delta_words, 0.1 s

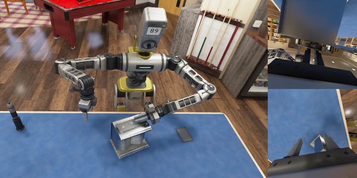R -163 737 662, 0 100 0, 15 0 99, 72. L 101 791 691, -92 28 -27, 28 1 -96, 13. Base. Camera 1759, 7 63 77, 99 -11 0

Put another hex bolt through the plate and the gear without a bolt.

R right 0 close 1 L right 15 up 15 away 2 tipaway 3 B500500500
